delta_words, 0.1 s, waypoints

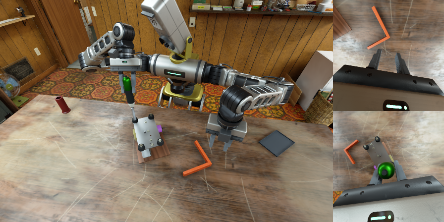R -155 357 510, 0 90 -44, -100 0 0, 31. L 182 464 319, 0 100 0, 94 0 -34, 39. Base. Camera 635, 0 68 73, 100 1 0

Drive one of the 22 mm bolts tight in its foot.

R down 4 tipaway 1 tipleft 1 close 31 L left 1 B500500500
